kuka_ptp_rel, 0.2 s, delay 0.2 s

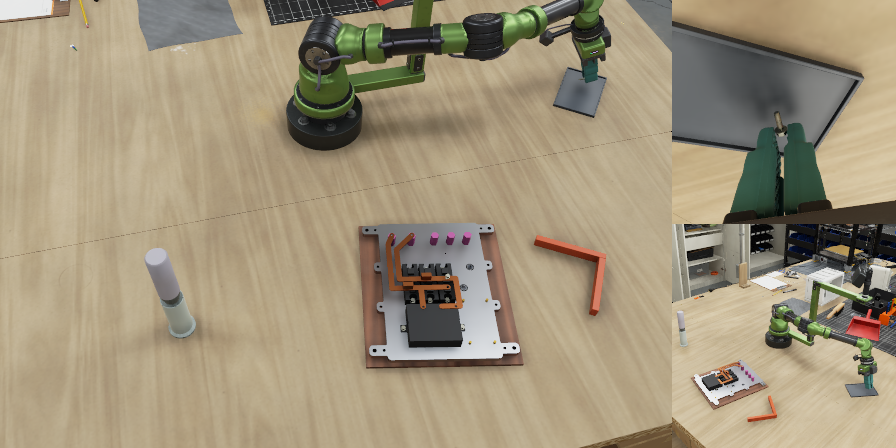R joints -62 77 71 59 -104 77 20, 20 639 33, 7 33 -94, -98 19 0, 9. Camera 1047 -240 1033, -59 15 -79, 24 97 0

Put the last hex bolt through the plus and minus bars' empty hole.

PTP_REL {A1 -0.79, A2 -1.01, A3 -1.54, A4 0.42, A5 -2.44, A6 6.00, A7 15.63}
GRIP(7.7)
